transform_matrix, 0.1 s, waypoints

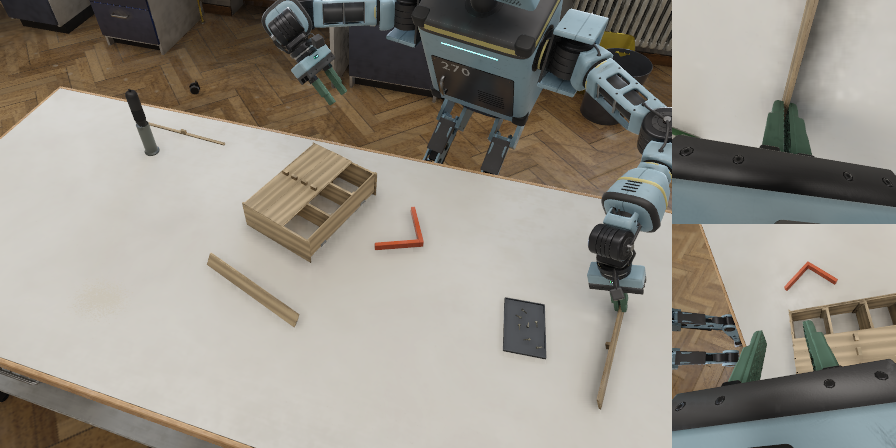R 518 -217 302, 0 71 -71, 100 0 0, 44. L 546 612 32, -4 43 -90, 7 -90 -43, 4. Base. Camera 1469 439 1107, -54 -38 -75, -56 83 -2
right matrix: -0.002 1.000 -0.002 0.518 0.706 0.003 0.709 -0.217 0.709 0.000 -0.706 0.302; gripper: 0.044
left matrix: 0.997 0.065 -0.036 0.546 0.075 -0.900 0.429 0.612 -0.004 -0.431 -0.902 0.032; gripper: 0.004
base: 0.000 0.000 0.000

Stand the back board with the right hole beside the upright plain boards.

right matrix: 0.004 1.000 -0.004 0.519 0.708 0.000 0.706 -0.217 0.706 -0.006 -0.708 0.302
left matrix: 0.997 0.071 -0.021 0.546 0.074 -0.900 0.430 0.612 0.011 -0.430 -0.903 0.035; gripper: 0.000
base: 0.001 0.000 0.000
